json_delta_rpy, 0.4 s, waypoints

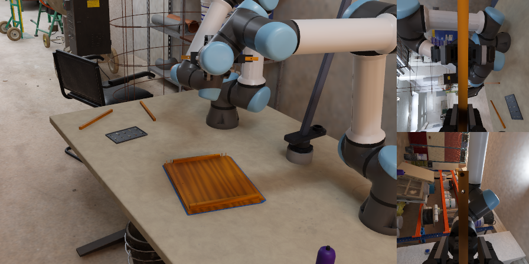R 360 -27 1195, 48 84 26, -13 -22 97, 37. L 441 -26 1207, -49 -84 -26, 13 23 -97, 10. Camera 1157 989 1547, -51 -75 -43, -83 55 4

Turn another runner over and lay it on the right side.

{"right": {"position": {"x": -15.1, "y": -51.1, "z": -15.2}, "rotation": {"roll": -1.4, "pitch": 0.6, "yaw": -1.6}}, "left": {"position": {"x": -0.6, "y": 1.2, "z": -3.5}, "rotation": {"roll": 0.7, "pitch": -0.6, "yaw": -1.5}, "grip": 0.00}}
